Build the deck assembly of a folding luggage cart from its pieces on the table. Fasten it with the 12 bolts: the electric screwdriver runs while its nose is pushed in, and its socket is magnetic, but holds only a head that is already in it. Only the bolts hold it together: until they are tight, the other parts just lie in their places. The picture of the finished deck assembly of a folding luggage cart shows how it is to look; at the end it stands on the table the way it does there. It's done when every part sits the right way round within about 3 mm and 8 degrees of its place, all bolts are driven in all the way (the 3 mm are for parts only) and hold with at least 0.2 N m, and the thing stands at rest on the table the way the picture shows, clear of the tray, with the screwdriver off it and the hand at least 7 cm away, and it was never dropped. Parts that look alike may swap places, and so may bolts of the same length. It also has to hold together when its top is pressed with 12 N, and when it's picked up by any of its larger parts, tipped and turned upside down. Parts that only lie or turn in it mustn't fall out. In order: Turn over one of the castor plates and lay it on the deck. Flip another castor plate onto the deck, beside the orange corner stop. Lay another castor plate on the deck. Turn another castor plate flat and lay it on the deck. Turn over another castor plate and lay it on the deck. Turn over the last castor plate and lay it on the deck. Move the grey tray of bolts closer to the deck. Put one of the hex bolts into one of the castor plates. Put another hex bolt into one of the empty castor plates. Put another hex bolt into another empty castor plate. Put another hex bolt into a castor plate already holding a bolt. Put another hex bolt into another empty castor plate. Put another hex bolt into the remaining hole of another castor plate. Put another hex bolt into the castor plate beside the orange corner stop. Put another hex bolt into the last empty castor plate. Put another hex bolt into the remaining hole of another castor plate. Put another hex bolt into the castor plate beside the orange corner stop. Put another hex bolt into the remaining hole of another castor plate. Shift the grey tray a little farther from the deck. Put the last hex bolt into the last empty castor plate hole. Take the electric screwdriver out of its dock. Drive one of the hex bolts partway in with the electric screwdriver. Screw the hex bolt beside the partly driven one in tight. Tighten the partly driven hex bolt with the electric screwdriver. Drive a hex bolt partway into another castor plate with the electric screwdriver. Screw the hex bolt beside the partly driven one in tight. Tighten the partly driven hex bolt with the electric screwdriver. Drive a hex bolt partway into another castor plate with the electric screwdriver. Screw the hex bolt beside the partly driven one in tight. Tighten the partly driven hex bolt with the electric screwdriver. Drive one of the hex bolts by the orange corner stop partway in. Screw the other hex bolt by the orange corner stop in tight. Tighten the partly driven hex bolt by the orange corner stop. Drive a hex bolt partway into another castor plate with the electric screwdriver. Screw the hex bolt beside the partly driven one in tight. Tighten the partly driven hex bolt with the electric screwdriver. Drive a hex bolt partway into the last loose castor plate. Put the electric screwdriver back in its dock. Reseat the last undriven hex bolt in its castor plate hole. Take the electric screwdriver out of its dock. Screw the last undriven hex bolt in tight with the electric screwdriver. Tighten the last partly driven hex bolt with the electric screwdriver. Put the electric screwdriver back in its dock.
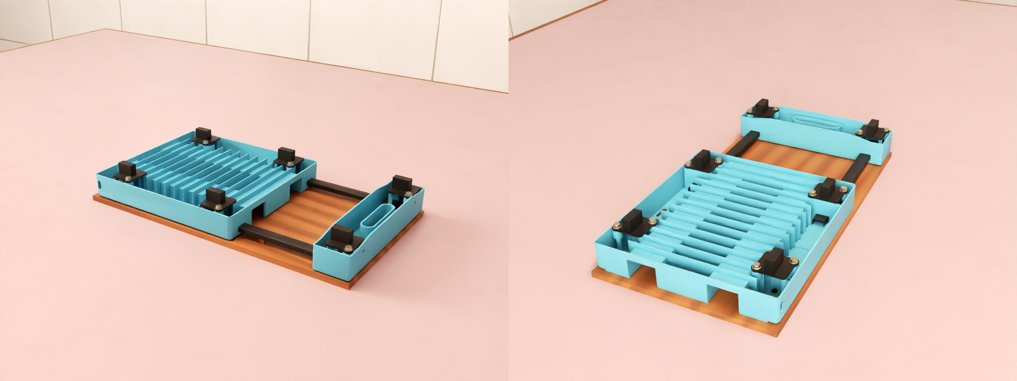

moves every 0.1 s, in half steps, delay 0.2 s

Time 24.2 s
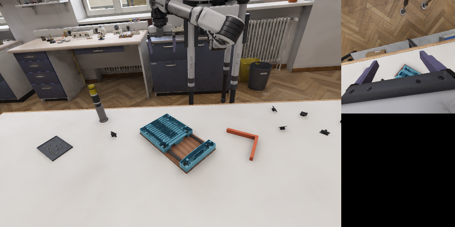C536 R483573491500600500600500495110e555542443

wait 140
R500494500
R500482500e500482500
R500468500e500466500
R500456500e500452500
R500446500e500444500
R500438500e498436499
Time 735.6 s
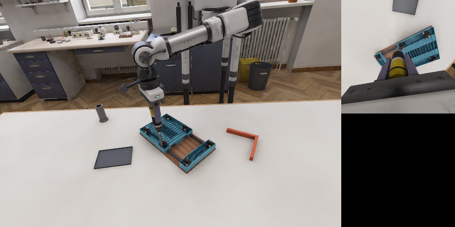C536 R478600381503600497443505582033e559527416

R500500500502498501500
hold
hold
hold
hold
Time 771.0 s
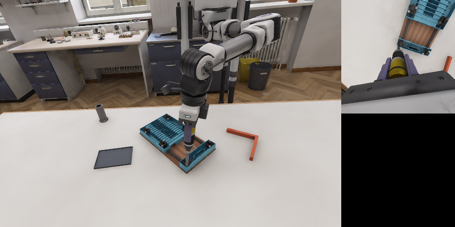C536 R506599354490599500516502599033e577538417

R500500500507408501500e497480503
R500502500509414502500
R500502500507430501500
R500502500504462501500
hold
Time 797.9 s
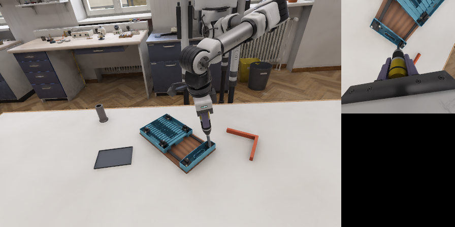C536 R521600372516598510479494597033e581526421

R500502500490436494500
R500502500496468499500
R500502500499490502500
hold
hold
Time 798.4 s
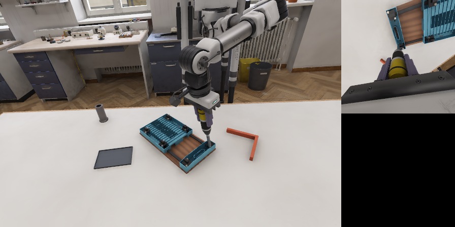C536 R521600371516598510438502578033e581525421

hold
hold
hold
R500502500500494500500
R498502499498484499500
R501500498496474499500
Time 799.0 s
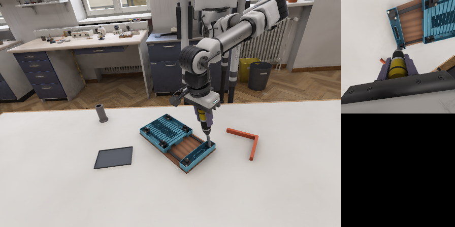C536 R521600371516598510437503578033e581525421

R503500500496466499500
R502500501494464498500
R499502502494464498500e503502500
R497502500494464498500e507516495
R498502499494462498500
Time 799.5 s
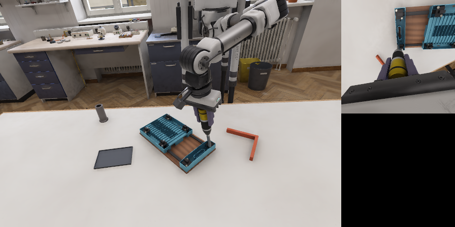C536 R521600371516598509419508558033e581524422

R498502499494456498500
R500500500491444495500
R500500500488436495500e500494503
R502500501488432495500e508510499
R500502500490432494500e508516496
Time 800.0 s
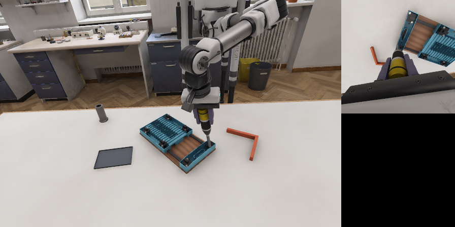C536 R521600371516598509403515517033e580524422

R500502500490430494500
R500502500491448495500
R500502500496476499500
hold
hold
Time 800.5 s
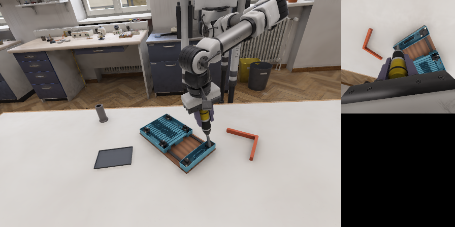C536 R521600371517598509409519463033e581525421

hold
hold
hold
R500502500500498500500
R500502500497490500500
R500502500496480499500
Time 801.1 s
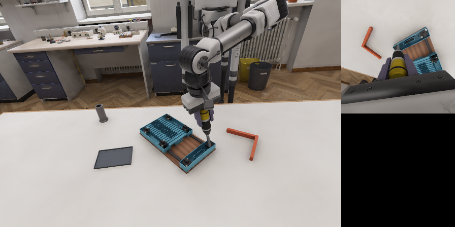C536 R521600371517598509409519462033e581525421

R500502500496470499500
R500502500494466498500e506510500
R500502500494464498500e510520498
R499502502494462498500
R500502500493458496500
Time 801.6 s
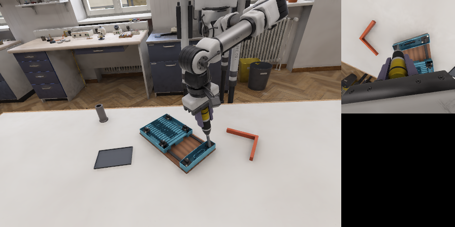C536 R521600371517598509423519439033e581526421

R497502500493454496500
R500502500491444495500
R500502500488434495500e500494503
R502502501487428494500e508512499
R500502500488430493500
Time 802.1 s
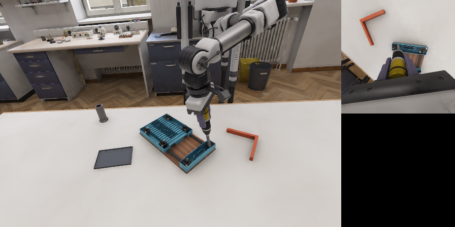C536 R522600371517598510461516409033e580524422

R500504500493452496500
hold
hold
hold
hold
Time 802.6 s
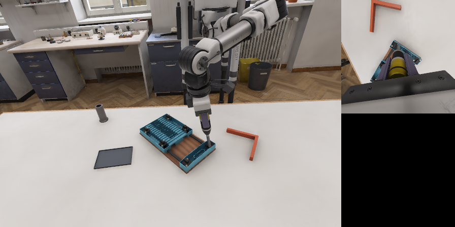C536 R522600371518598510495511401033e580525421

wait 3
R500500500
R498498499
R498496499
R498492499
R498484499
R498480499
R498486499
hold
